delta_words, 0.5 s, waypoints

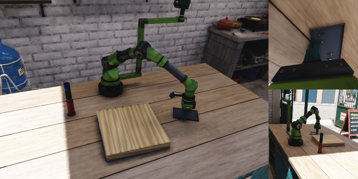R 322 735 854, 0 100 -2, 16 2 99, 3. Camera 751, 3 55 84, 100 -5 0

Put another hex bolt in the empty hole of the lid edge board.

R left 1 down 1 away 4 tipaway 1 ccw 3 close 3
